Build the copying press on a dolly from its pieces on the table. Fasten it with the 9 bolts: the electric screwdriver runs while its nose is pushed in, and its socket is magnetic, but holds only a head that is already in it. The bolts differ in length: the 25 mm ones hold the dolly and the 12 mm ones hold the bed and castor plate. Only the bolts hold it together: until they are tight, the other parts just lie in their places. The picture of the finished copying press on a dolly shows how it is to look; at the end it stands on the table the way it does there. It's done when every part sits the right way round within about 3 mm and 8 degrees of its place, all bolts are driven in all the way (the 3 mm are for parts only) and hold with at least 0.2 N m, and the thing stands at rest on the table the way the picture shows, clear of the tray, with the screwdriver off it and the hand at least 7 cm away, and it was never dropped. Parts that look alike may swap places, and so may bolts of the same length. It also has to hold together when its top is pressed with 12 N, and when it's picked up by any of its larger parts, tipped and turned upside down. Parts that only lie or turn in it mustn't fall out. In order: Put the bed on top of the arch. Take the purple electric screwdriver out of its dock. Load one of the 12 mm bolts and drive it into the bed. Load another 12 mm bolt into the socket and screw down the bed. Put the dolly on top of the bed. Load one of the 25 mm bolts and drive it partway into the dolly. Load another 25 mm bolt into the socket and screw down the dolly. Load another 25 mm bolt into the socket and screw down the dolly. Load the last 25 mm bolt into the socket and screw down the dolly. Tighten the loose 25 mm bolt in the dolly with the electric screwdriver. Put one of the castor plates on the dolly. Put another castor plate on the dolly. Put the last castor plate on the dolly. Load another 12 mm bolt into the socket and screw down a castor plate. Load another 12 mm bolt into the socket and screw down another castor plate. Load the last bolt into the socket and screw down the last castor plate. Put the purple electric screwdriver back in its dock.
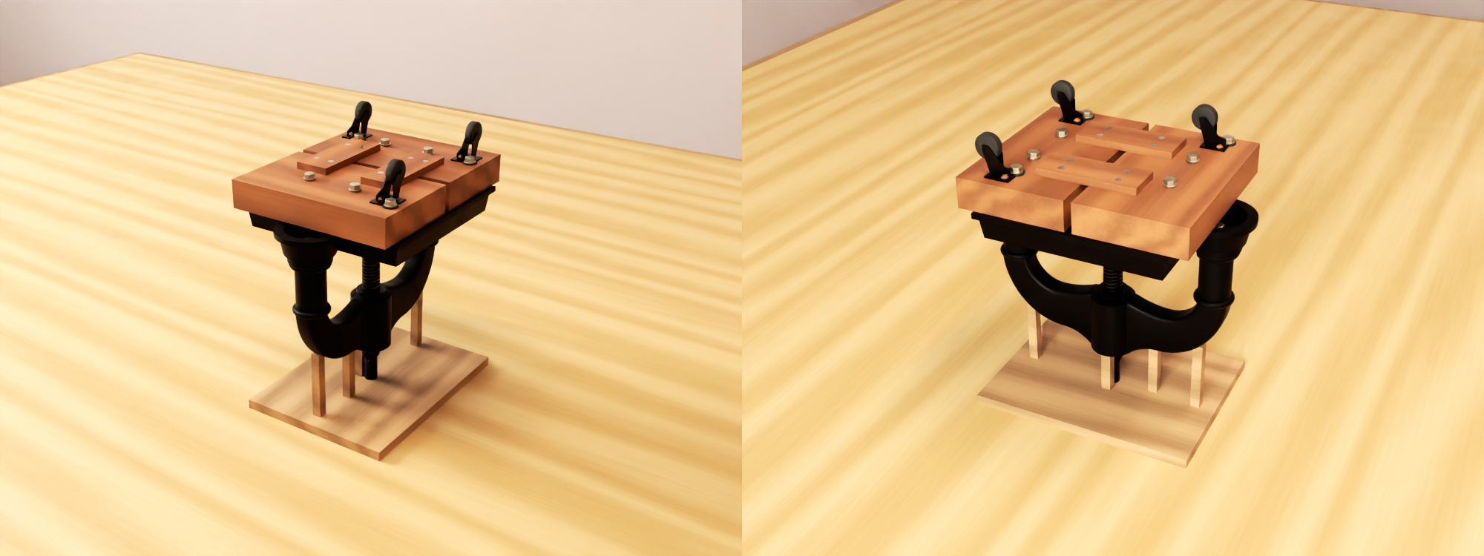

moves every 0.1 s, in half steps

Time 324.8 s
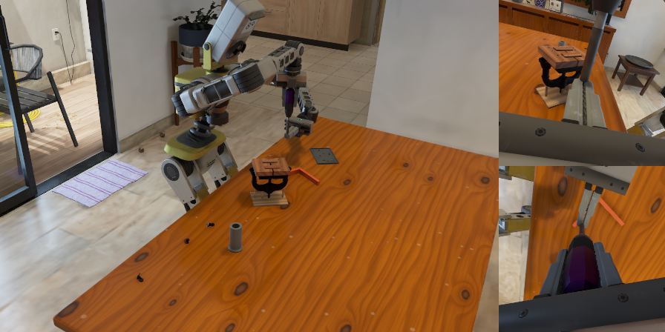C529 R551675691500600500600500494032e509629632 L550707690448508415415500553002e568689807

R498498501500534500500
R498498501500534500500
R500498500500536500500
R500498500500528500500
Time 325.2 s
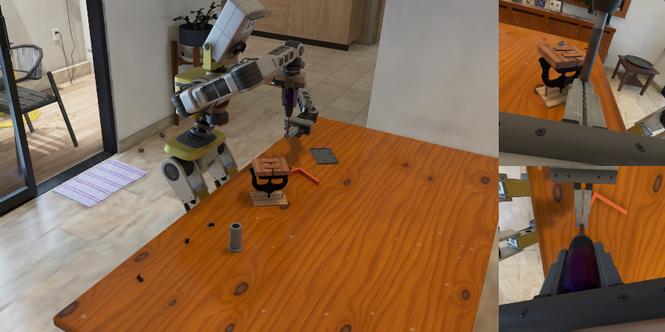C529 R550675691500600500595500468032e509627633 L550707690448508415415500553002e568689807

R500498500500508500500
R500498500500494500500
hold
hold
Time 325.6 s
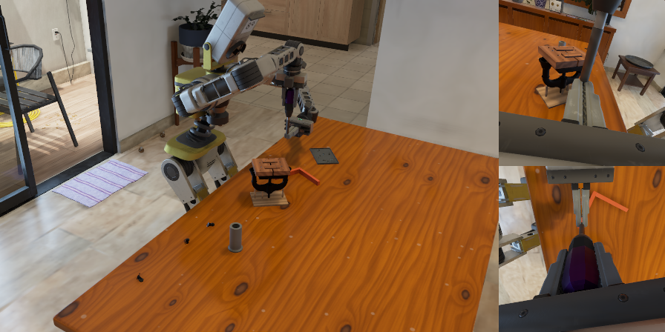C529 R551675691500600500594500466032e509627633 L550707690448508415415500552002e568689807

hold
hold
Re525556490
hold
hold
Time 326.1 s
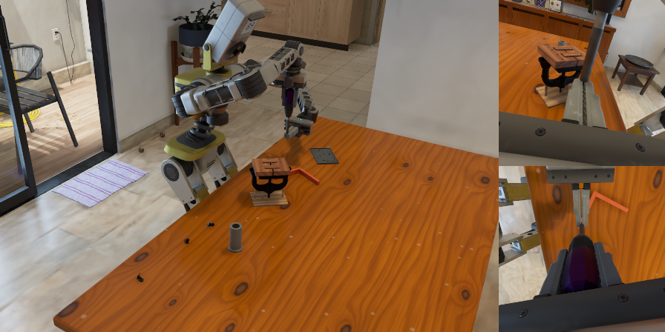C529 R551675691500600500594500466032e512634631 L550707690448508415415500553002e568689807

hold
hold
L500500500
hold
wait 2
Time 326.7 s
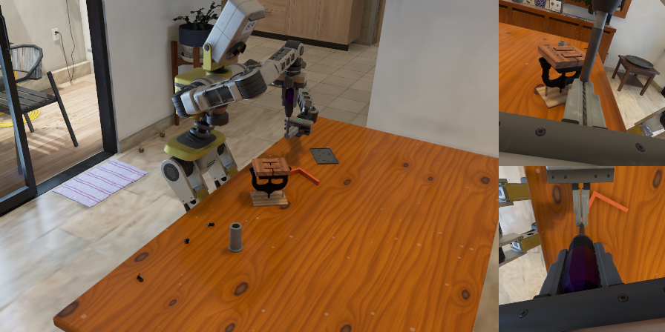C529 R551675691500600500594500466032e512634631 L550707690448508415415500553002e568689807

hold
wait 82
L500500500500500500514
L500500500500500500510
hold
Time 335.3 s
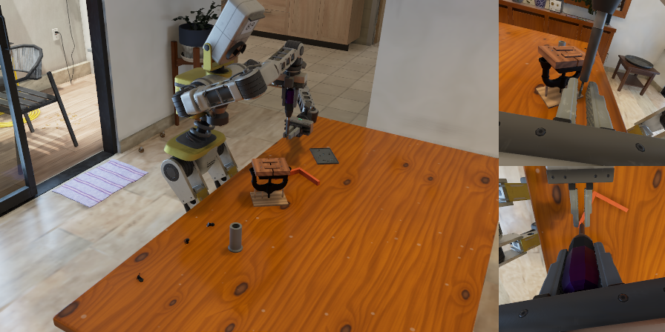C529 R551675691500600500594500466032e512634632 L550707690448508415415500553012e568689807

hold
R497498500
R496496495 L504500507
R493492488 L507500515
R485490476500502500500 L511506522505502503500
